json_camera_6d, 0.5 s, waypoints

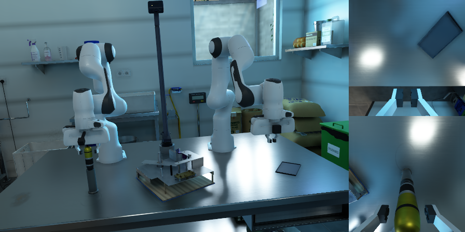R -396 162 1178, 6 99 12, -99 7 -8, 58. L 461 113 1206, 6 98 20, 99 -8 8, 12. Camera 572, -6 -98 -20
{"right": {"position": [-0.396, 0.162, 1.178], "rotation": [0.092, 0.117, -0.989, -0.994, 0.069, -0.084], "gripper": 0.058}, "left": {"position": [0.461, 0.113, 1.206], "rotation": [-0.096, -0.194, 0.976, 0.994, -0.078, 0.082], "gripper": 0.012}}

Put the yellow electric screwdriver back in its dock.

{"right": {"position": [-0.399, 0.100, 1.166], "rotation": [0.092, 0.117, -0.989, -0.994, 0.070, -0.084], "gripper": 0.058}, "left": {"position": [0.461, 0.113, 1.206], "rotation": [-0.096, -0.194, 0.976, 0.994, -0.078, 0.082], "gripper": 0.012}}
